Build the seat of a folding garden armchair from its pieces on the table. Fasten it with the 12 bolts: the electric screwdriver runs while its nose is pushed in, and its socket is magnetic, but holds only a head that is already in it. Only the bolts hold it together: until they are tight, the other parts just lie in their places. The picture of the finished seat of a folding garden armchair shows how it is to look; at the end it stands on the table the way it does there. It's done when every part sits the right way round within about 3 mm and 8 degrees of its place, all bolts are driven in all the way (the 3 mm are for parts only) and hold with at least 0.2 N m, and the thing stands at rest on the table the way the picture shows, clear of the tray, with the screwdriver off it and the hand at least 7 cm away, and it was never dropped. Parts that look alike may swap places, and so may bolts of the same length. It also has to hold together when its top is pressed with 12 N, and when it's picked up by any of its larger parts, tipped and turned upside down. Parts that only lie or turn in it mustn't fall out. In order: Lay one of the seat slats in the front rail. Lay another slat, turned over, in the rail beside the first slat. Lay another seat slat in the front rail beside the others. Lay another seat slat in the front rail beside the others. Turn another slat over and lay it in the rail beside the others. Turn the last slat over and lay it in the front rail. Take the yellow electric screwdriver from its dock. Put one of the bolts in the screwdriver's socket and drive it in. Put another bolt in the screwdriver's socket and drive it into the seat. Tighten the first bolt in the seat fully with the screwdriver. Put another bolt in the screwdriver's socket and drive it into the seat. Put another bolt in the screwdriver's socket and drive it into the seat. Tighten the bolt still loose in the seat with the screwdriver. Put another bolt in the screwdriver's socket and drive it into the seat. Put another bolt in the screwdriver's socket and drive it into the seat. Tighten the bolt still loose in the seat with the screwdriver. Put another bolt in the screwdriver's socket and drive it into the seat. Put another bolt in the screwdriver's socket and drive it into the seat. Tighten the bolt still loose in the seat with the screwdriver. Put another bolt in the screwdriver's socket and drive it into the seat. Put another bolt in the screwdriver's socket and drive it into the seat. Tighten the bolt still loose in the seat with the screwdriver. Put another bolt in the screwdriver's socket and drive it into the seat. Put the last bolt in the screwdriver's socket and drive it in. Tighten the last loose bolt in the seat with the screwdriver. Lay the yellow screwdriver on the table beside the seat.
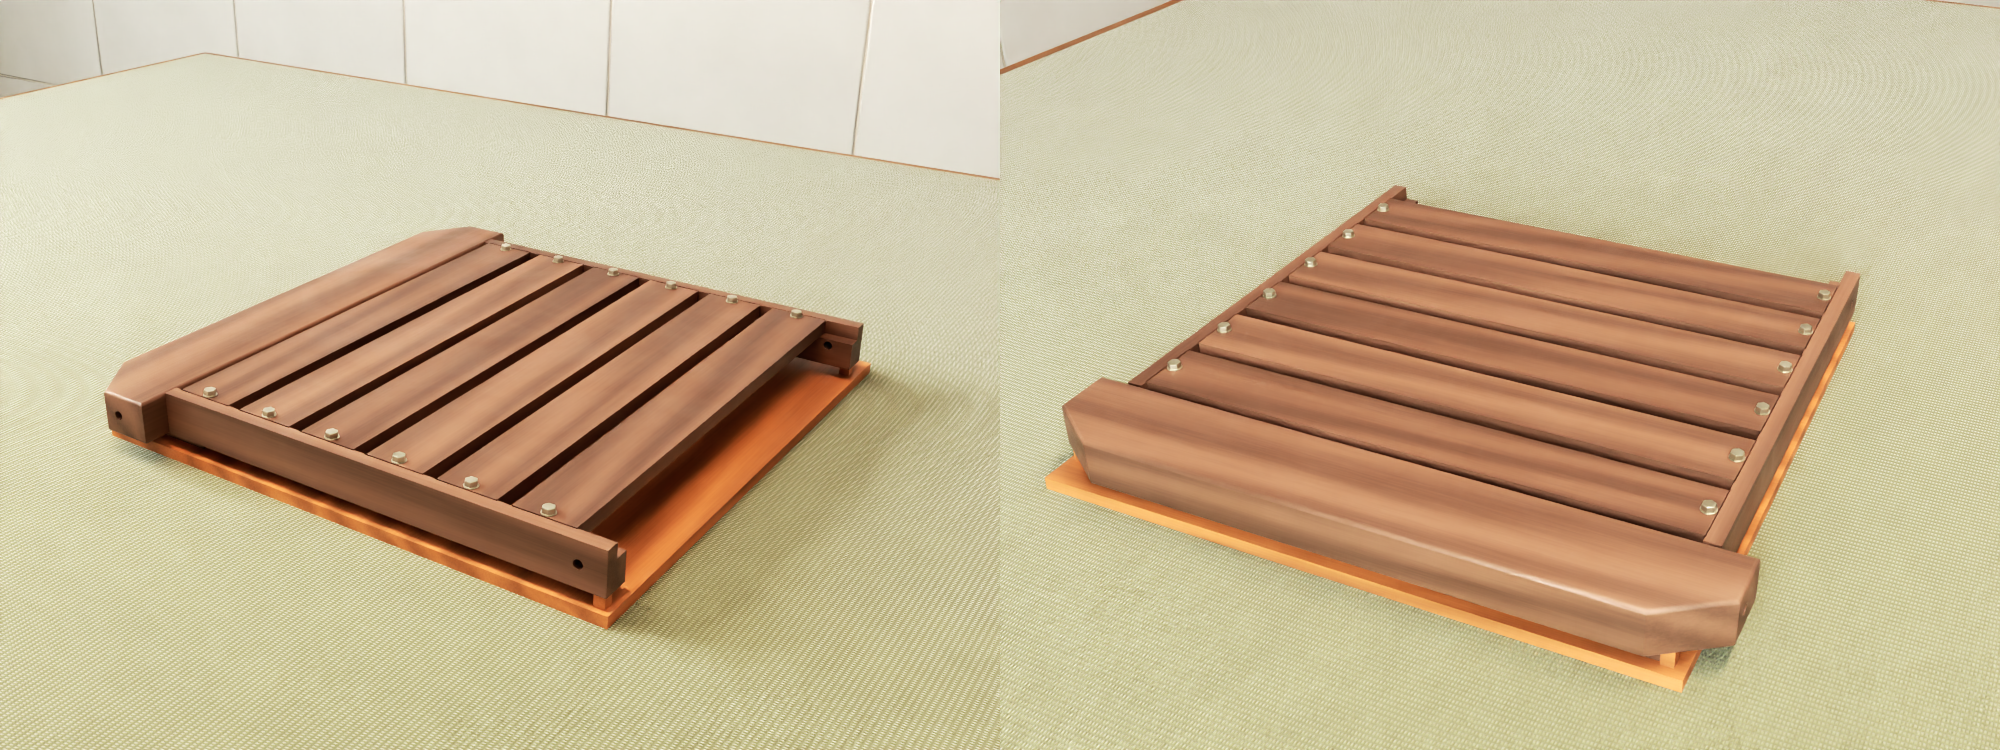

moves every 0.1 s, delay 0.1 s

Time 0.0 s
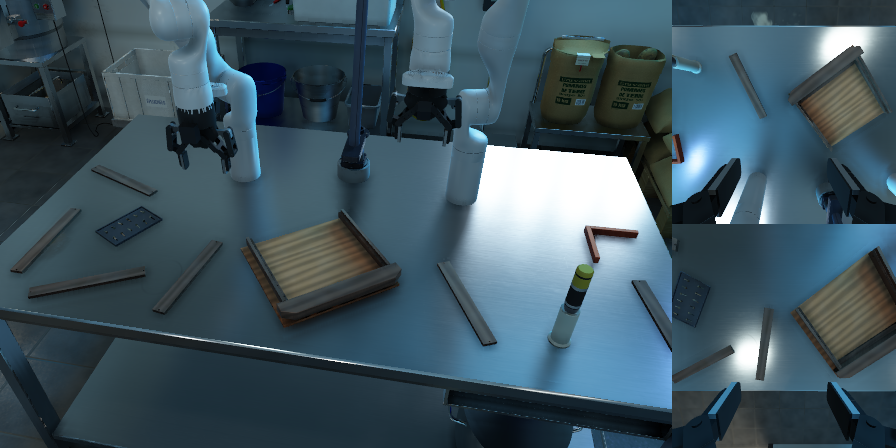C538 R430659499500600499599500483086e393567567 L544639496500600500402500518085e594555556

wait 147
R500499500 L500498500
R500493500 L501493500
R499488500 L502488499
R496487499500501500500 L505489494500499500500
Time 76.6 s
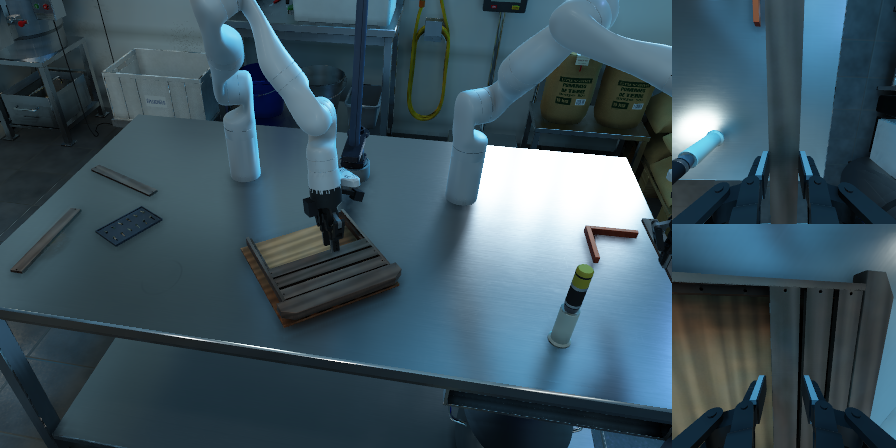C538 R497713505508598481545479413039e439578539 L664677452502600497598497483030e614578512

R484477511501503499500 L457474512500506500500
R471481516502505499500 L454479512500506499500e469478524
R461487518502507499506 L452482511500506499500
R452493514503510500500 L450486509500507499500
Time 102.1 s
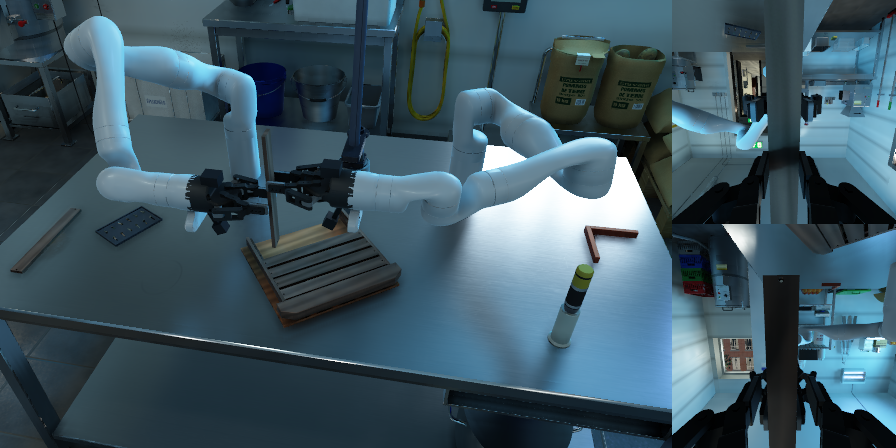C538 R466660472598499482518501598049e369603539 L471647471402500518482500402030e625644478

R495500501 L502500500
R491499502 L507501500500500499500
R487500502 L512503501500500497500
R484500501 L513508506500500492500
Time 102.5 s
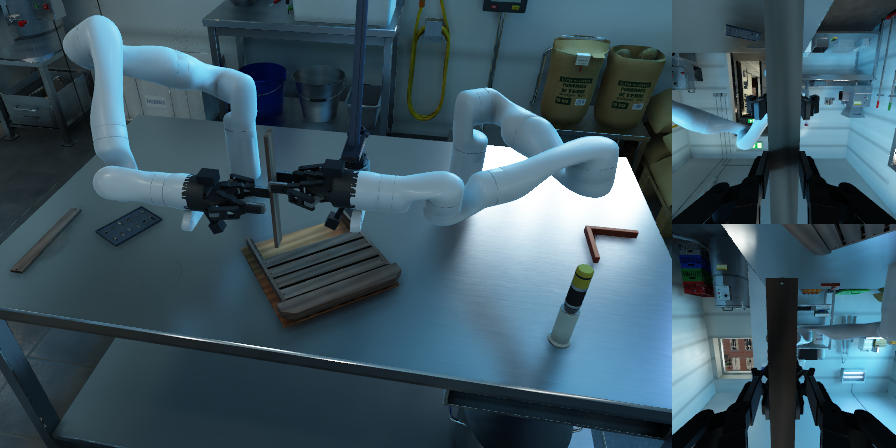C538 R462660473598500481519501598049e368603541 L474648471402501518482501402030e627642479

R482501503499499501500 L509515514501499488500
R475501506497499503500e490498512 L505519519502498484500
R465503507495500507500 L502523520502498482500
R457507510493500511500 L500523520502498481500
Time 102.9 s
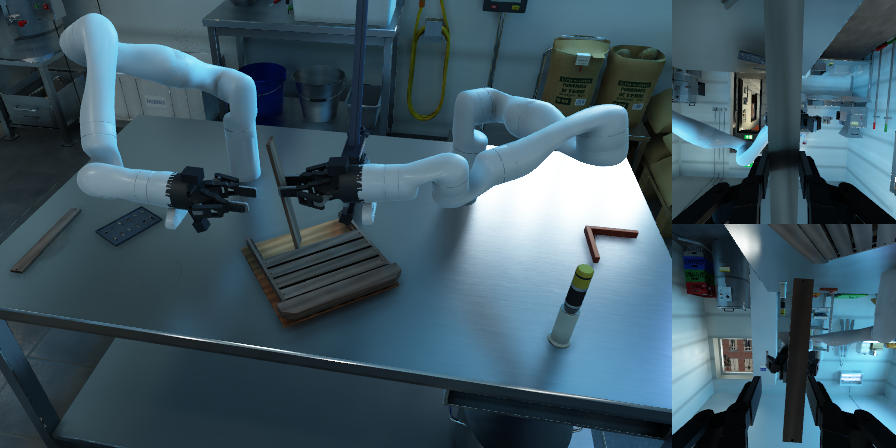C538 R452661475598504481518506598049e364602546 L476655478404521516485507401030e627622484

R453511513491498513500 L499522520502497481500
R452514514490498515500 L500519518502496481500
R454514514490497515496 L500518518501496481500
R456513514490496516500 L500517518501496481500
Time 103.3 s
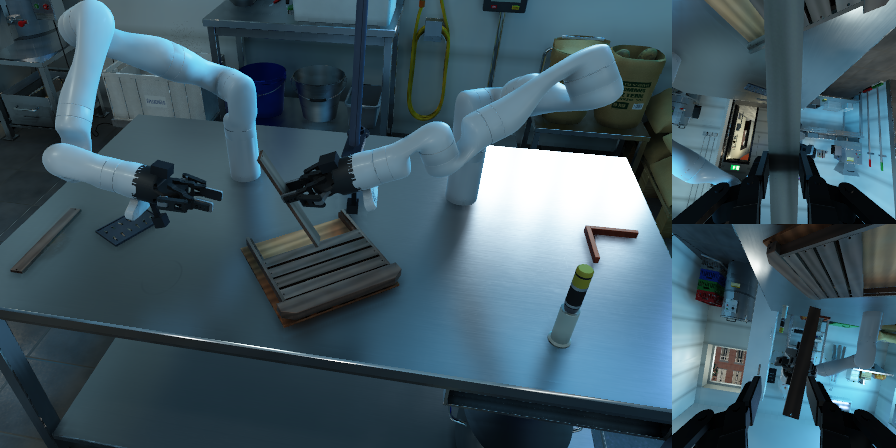C538 R432666481596521482513523596048e362596554 L476664486412546513493513401030e616597495

R456515514490496516500 L499517517501495481500
R457513513490495516500 L499518516501495481500
R457515512491495516500 L499517516500495481500
R459513513491494515500 L500517516500494481500
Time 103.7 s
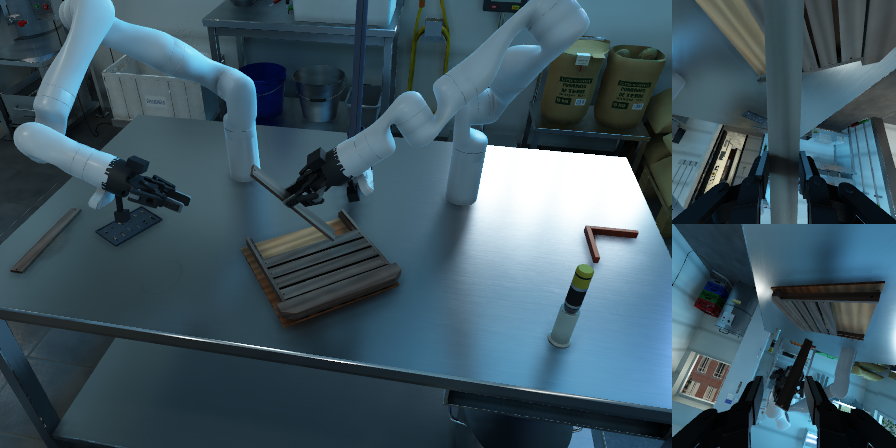C538 R413672486590540483500538592045e361593560 L476672493427567508503516401030e597577510

R461513513491493515500 L500516516499494482500
R463512512491493515500 L501516515499494483500
R464511511492493515500 L500515515499494483500
R465511511493493514500e499496509 L500514515499494483500
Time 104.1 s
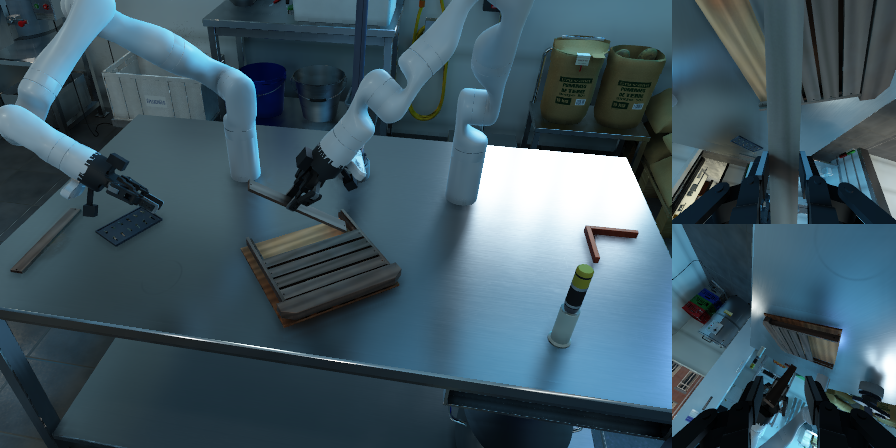C538 R397677492581556485483548586045e361590564 L476678500445583503516513402030e577567526

R467510511494493513500 L500513516498494484500e456490538
R466511511494492513500 L500514515497493484500
R466511511494491514500 L500516516497493484500e457499534
R465512512494491514500 L500519515497493483500e455504531
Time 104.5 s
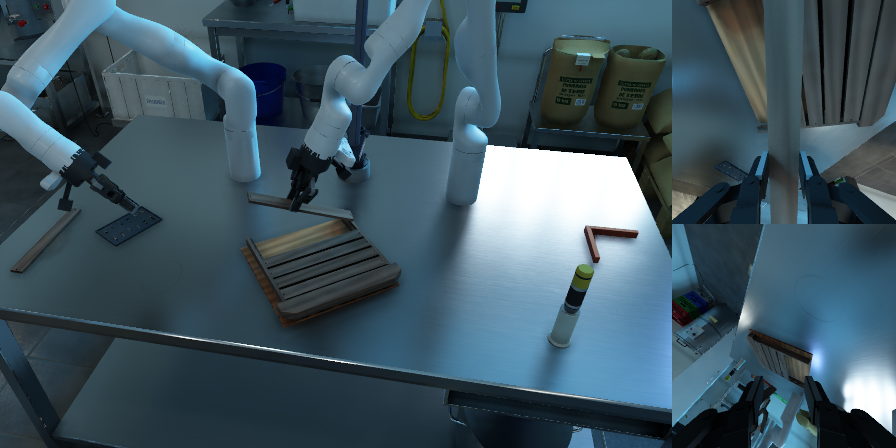C538 R382682496571570488464551578045e361589566 L475684506465593496527507404030e560564540

R463513512494491515500 L500521516497493483500
R462514512494490515500 L500524515496493482500
R463512512494489515500 L501527513496493482500
R462511513495489515500 L502530511495492482500e450523520
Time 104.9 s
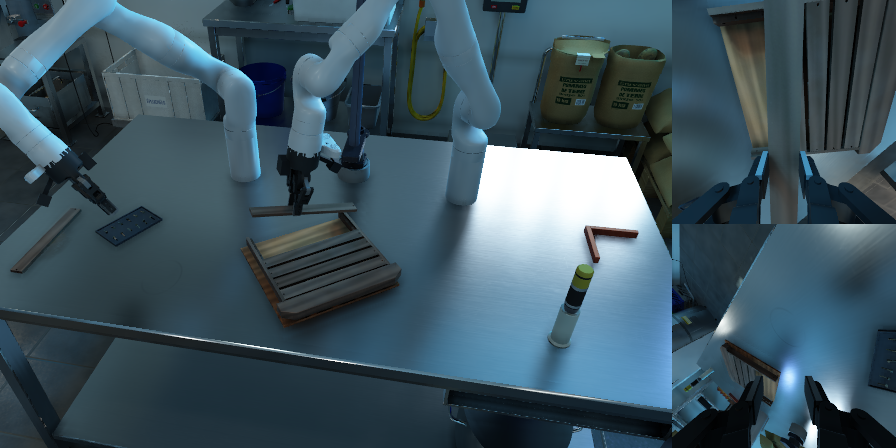C538 R366688502557582490443548566045e361588569 L476693512489599490538495408030e542569549

R461510513496489515500 L502533508494492483500
R460511513497489515500 L501535507495494485500
R460512513497488515500 L501534504497496489500
R458513512498488515500 L501529502498498494500
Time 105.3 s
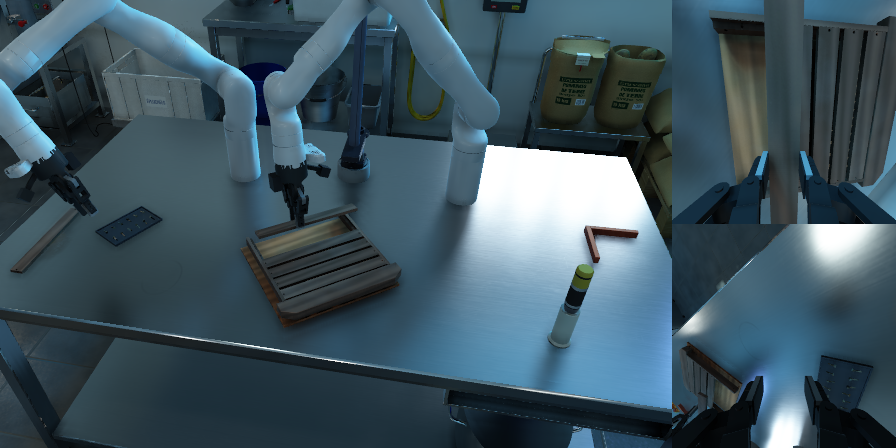C538 R349692507539592493423537552045e361586570 L476706515511598483544480412030e524580554

R457515513498488514500 L501523500
R456516514499487514500 L500516500
R454517516500487514500 L500510500
R454517515500487514500 L499505500
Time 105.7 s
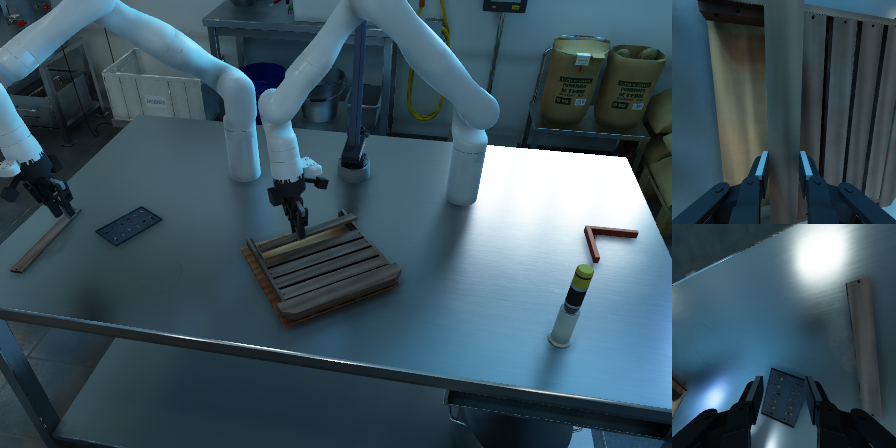C538 R330699513521598497409521536045e360588571 L476714514513598482544479413030e520584554

R453517515500488514500
R457518513501489512500e492507503
R464518511501490510500
R475519508501493507500
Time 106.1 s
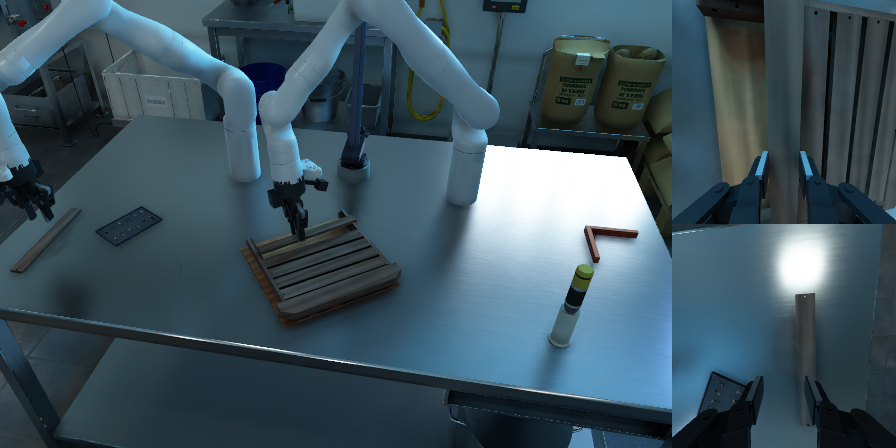C538 R312706519505600500402505520045e356591572 L476714515512598483544479413030e519584554

R486517504500496505500
R495515502500498503500
R499511501
R500505500
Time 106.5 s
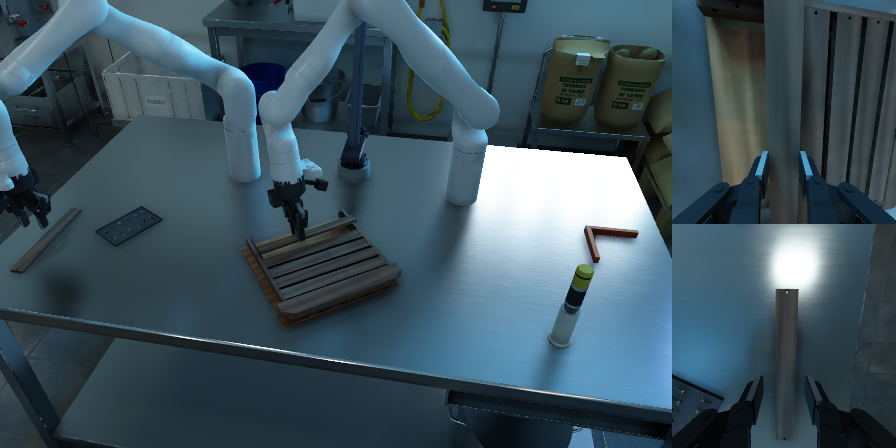C538 R308713520500600501401500516045e354593571 L476714515512598483544479413030e520584554

hold
hold
hold
hold
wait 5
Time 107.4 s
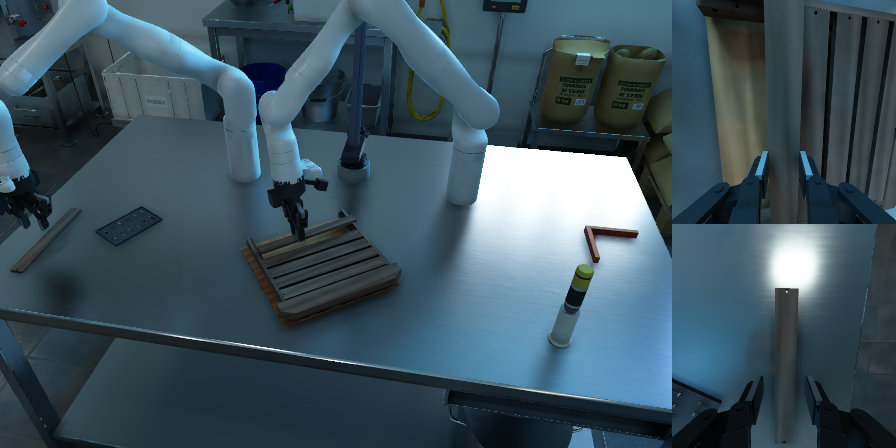C538 R308713520500600501401500516045e354593571 L476714515512598483544479413030e520584554

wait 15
R500501500 L500501500
R499504500 L499503500500500501500
R499508500 L499505500
R500512499 L499504500
R500515498500501500500 L500503501
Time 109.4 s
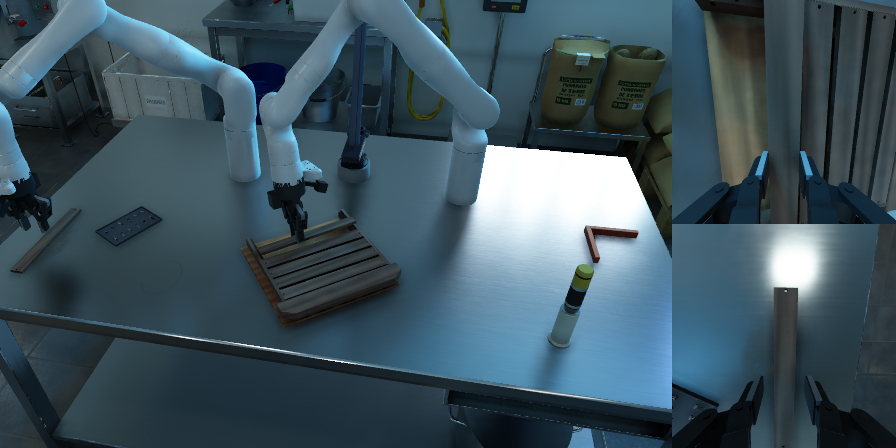C538 R308716520500600500401500516045e353595570 L476716514512598483544479413030e519585554

R499519498 L500503500
R498519499 L500503500
R499516499500501500500 L499502499
R500513499 L498501499
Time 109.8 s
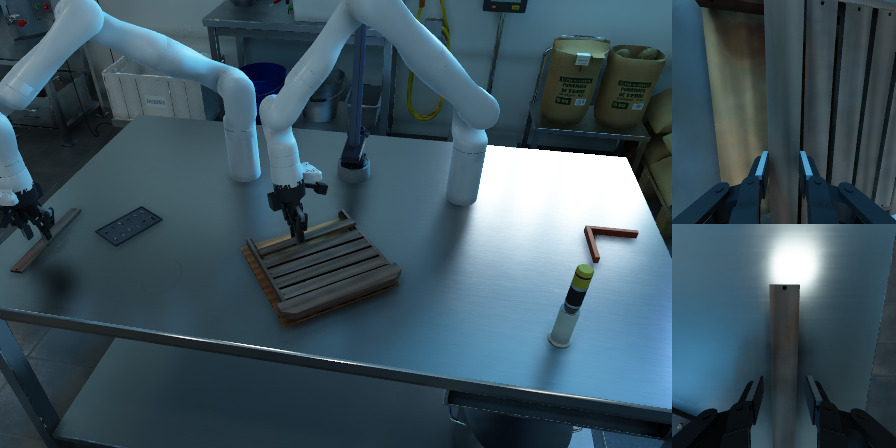C538 R308723519500600501402500517045e351599568 L475717514511598483544479413030e518586553

R499510499 L498501500
R499507500
R500505500 L498501500
R501502500 L498501499500500501500
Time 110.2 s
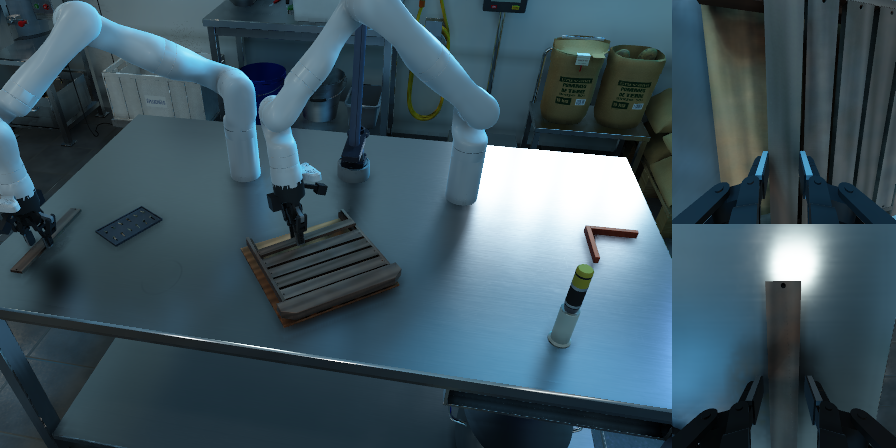C538 R308727519500600501402500518045e350601567 L475717514512598483544479413030e518586553

L498502499499500501500
R500500500500500500482 L498501499499500501500
L498501500499500501500
hold
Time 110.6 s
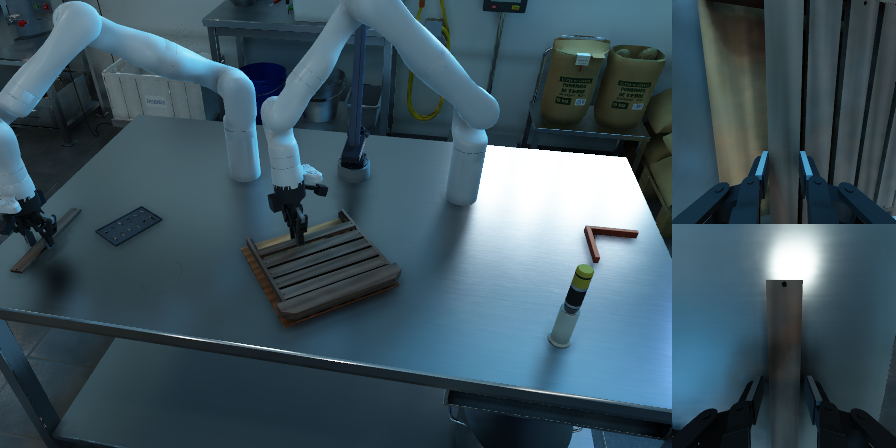C538 R308727519500600501402500518037e350601567 L475718514510598481545479413030e518586554

L498501500500500501500
hold
hold
R500500500500500500494
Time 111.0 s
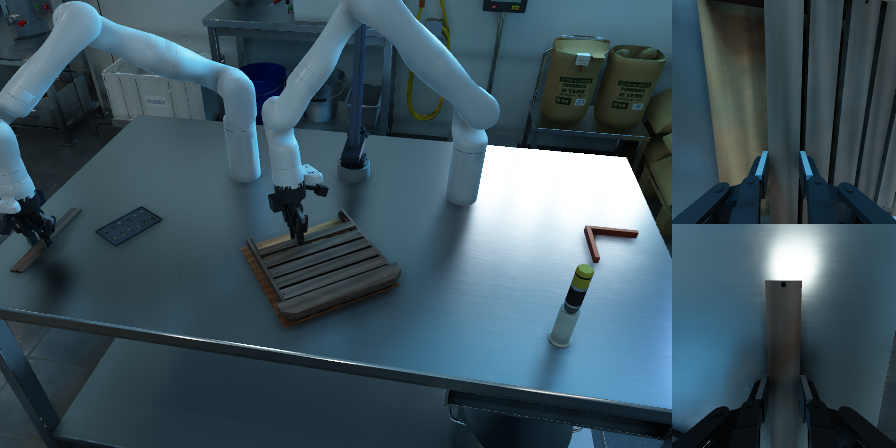C538 R308727519500600501402500518031e350601567 L475718514510598482545479413030e518585554

R500500500500500500490
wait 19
L499501500
hold
hold
hold
hold
hold
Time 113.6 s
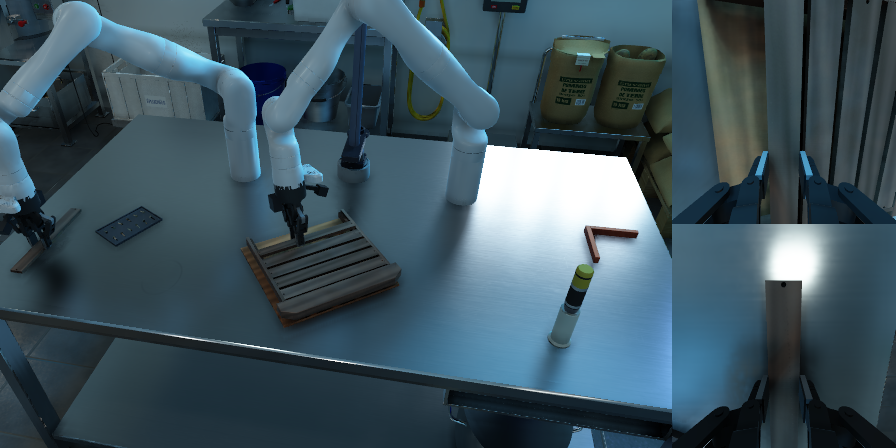C538 R308727519500600501402500518031e350601567 L475718515510598482545479413030e519585554

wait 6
L499501500500501501515
R500499500 L499501500500501501508
R500497500
R500493500
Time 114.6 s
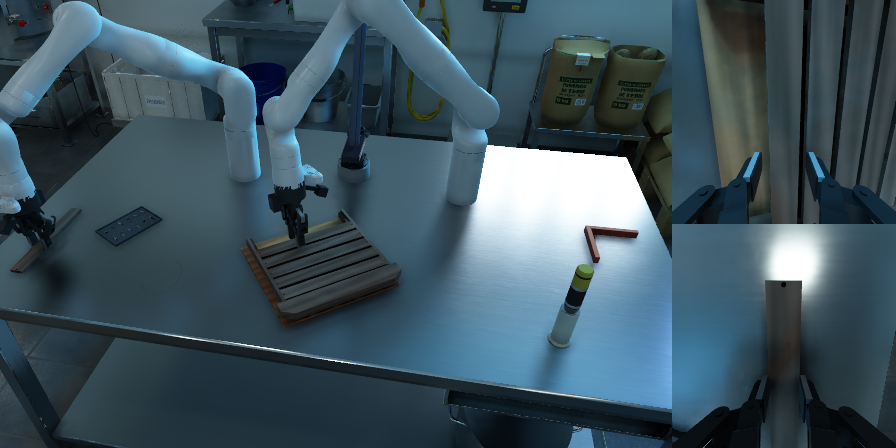C538 R308726519500600501402500518031e350601567 L475718515509598482544480413045e519585554

R500487500
R501479500500501499500 L500499500
R502469499500502498500 L500497501
R510464497500505495500 L500494501
